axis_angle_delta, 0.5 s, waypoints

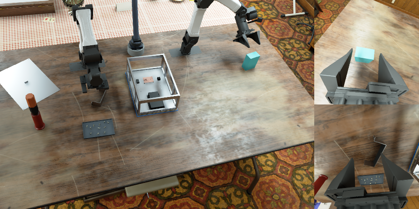R 294 -300 844, -1 0 -100, 0 100 0, 75. L 241 630 918, 80 15 -59, 19 -98 0, 74. Camera 1401 -410 2071, -58 25 -78, 29 95 9

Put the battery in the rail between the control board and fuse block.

right position: 0.0 0.0 0.0; rotation: -0.87 0.03 -0.49 0.2
left position: -0.1 0.0 -10.5; rotation: 0.38 0.44 0.81 0.1; gripper: 7.4
